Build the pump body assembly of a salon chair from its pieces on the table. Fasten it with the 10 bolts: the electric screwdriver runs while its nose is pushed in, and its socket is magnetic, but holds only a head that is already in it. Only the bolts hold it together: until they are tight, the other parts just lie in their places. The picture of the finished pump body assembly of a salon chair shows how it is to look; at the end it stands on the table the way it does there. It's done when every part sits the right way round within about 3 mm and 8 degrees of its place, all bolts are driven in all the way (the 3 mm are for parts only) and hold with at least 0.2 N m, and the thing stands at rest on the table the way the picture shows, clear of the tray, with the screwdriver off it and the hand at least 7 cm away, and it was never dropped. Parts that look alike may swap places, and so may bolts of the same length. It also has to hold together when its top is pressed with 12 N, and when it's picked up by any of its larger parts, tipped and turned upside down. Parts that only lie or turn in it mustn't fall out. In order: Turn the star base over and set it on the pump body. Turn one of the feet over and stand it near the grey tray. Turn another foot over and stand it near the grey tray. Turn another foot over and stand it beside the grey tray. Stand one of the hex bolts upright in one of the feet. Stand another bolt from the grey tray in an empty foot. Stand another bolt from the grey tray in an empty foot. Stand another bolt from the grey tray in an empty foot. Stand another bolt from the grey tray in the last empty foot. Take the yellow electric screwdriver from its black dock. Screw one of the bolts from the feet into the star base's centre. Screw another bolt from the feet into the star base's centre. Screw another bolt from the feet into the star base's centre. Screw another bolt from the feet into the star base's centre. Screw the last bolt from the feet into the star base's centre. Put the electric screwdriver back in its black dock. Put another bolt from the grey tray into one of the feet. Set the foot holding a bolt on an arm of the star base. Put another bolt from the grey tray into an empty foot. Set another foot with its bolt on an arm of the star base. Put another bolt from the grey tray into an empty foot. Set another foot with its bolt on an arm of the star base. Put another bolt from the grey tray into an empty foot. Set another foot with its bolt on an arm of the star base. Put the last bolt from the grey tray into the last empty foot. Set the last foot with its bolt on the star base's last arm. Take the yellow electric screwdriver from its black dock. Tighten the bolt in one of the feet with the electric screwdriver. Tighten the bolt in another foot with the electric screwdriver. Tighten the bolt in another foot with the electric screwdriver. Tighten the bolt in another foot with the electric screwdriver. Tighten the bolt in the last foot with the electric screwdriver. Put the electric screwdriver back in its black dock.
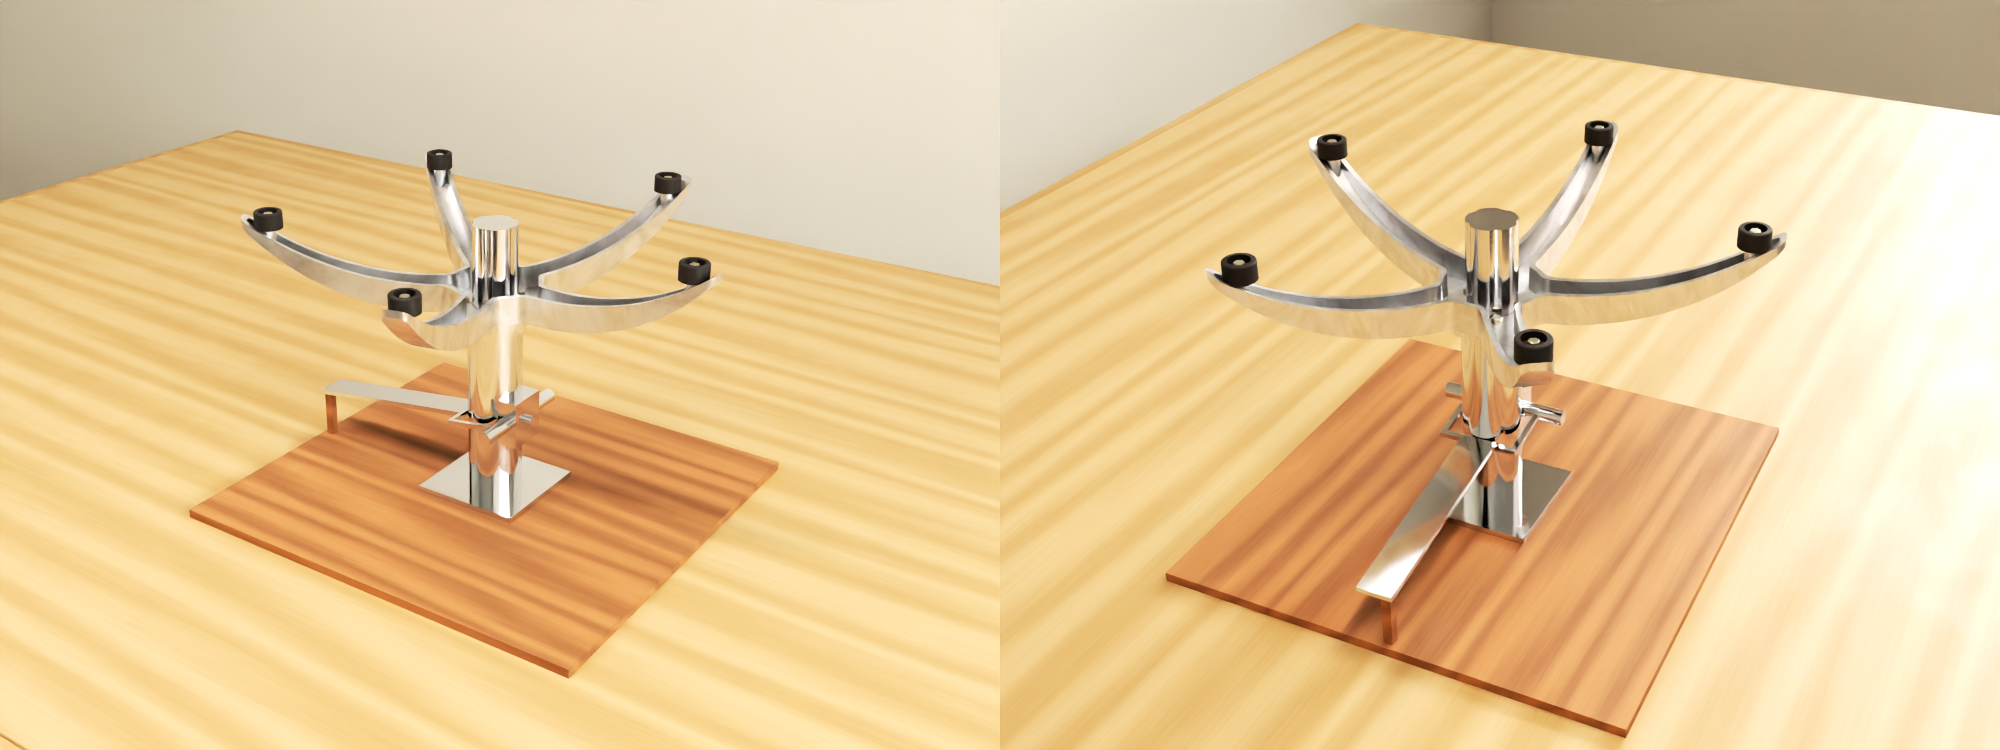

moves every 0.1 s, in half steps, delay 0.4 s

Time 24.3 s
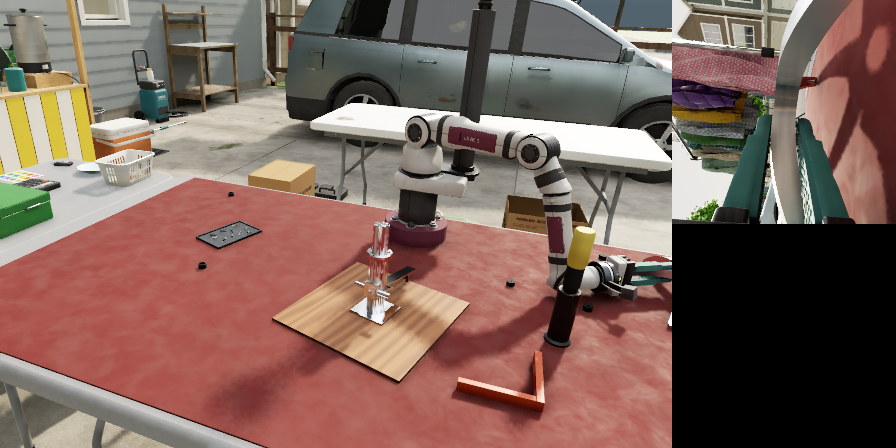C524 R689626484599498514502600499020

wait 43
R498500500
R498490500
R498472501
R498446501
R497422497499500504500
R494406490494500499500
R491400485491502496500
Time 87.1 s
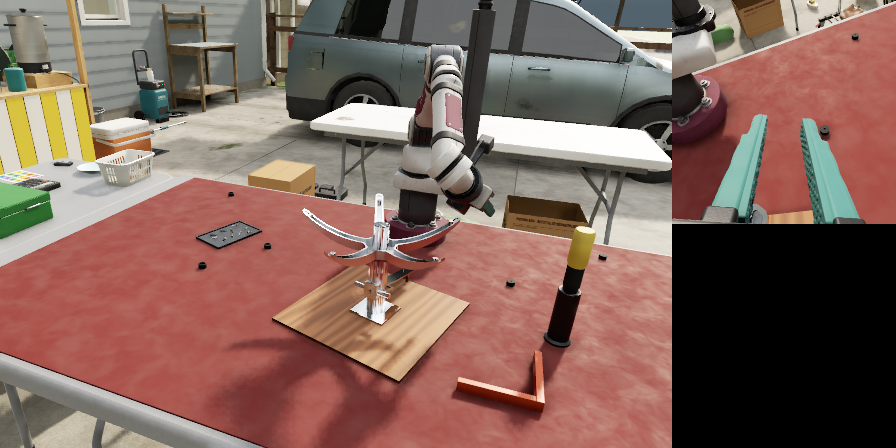C524 R577591476547554570572521434029

R543602511498480485500
R533600515499484487500
R525588515499488489500
R517572513498492493500
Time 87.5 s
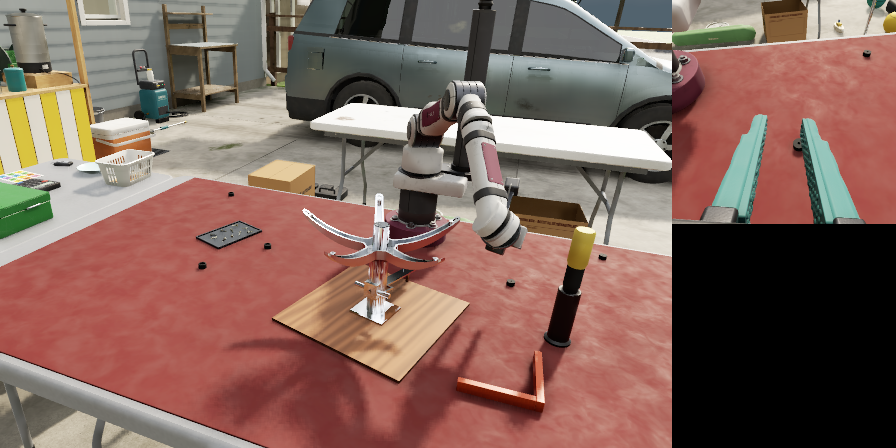C524 R591608477540547579587509451029

R509552506497496497500
R503536503498498500500
R500518500
hold
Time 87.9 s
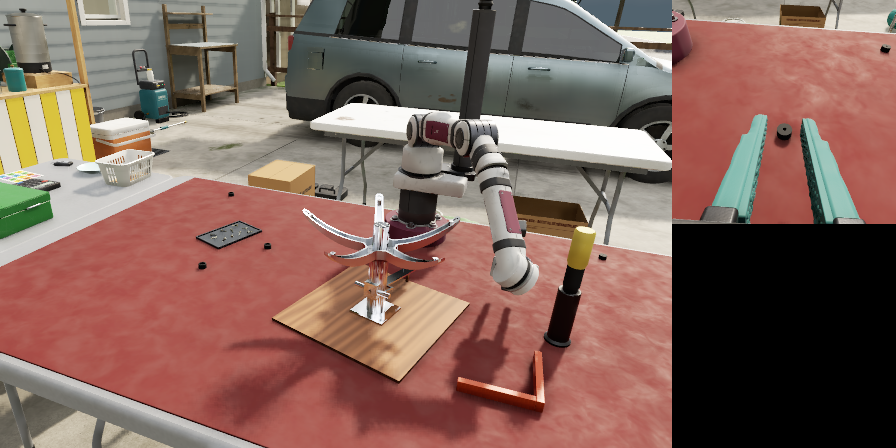C524 R598625479535543583592502461029

hold
hold
R500500500
hold
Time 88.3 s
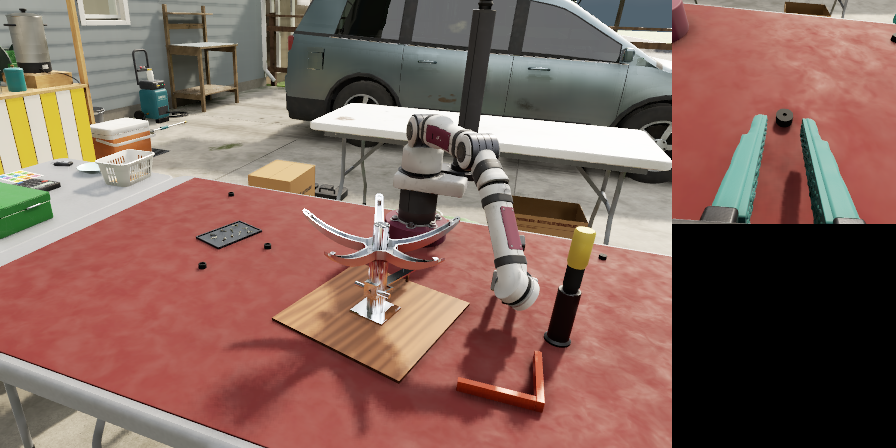C524 R599633480533543584593500463029

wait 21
R503500505
R505502514
R510504525
R514504533
R515506531
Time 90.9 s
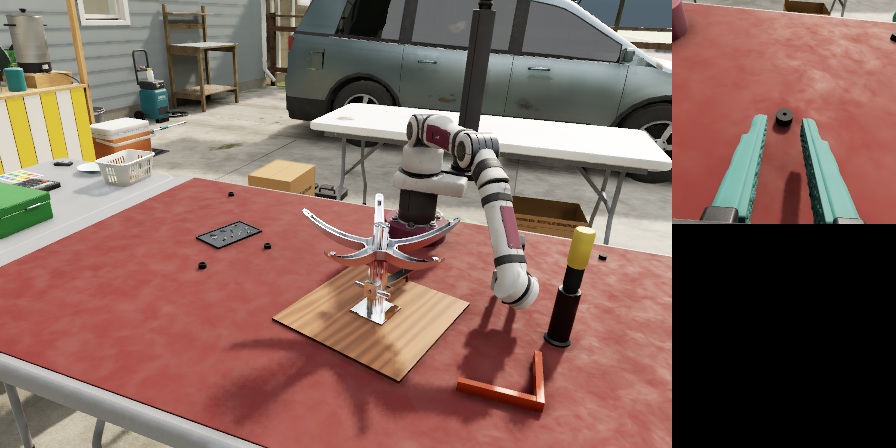C524 R599633480533543584593500463029

R511510523
R505514514
R501518504
R500516500
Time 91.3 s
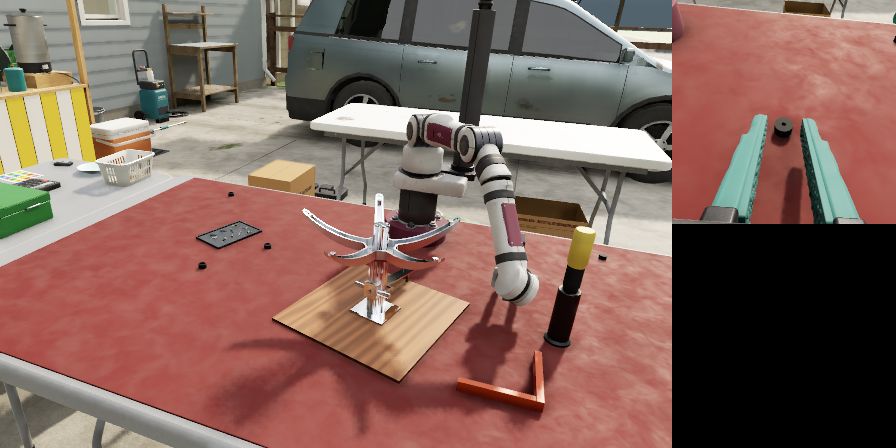C524 R601634485533543584593500463029

R500514500
R500510500
R500506500500500500485
hold
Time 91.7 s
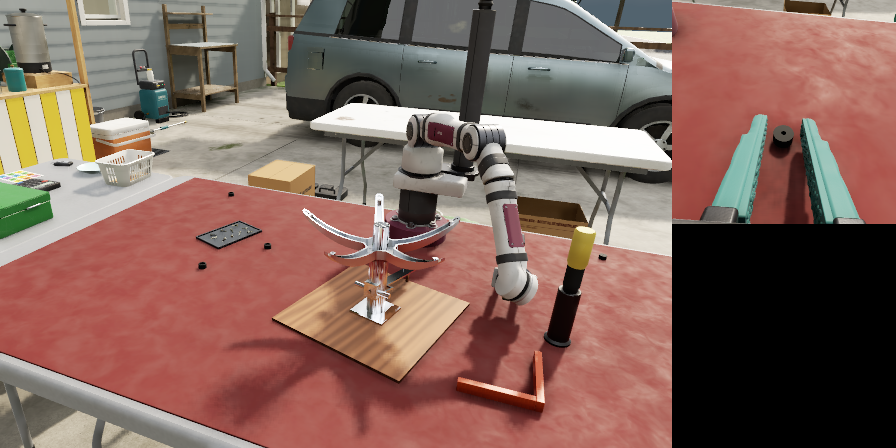C524 R602637488533543584593500463029

hold
hold
hold
hold
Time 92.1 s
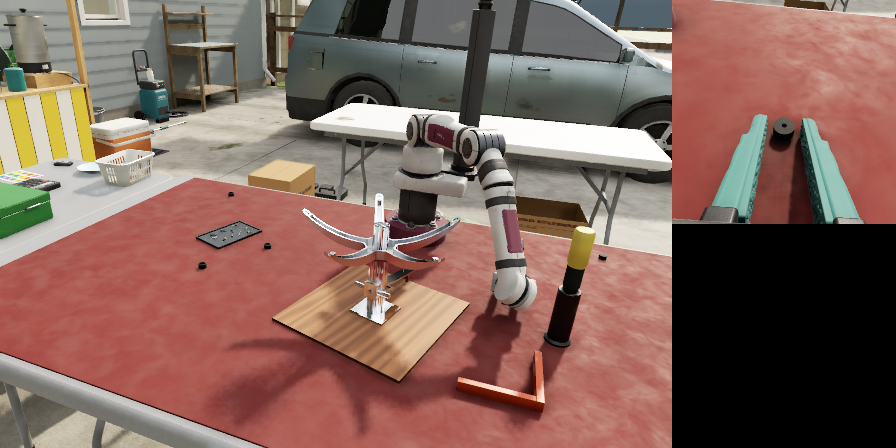C524 R602639488533543584593500463029

R500500500500500500494
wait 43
R500490500
R500478498
R501456496499502504500
R500436494498504508500
R498414493499508512500
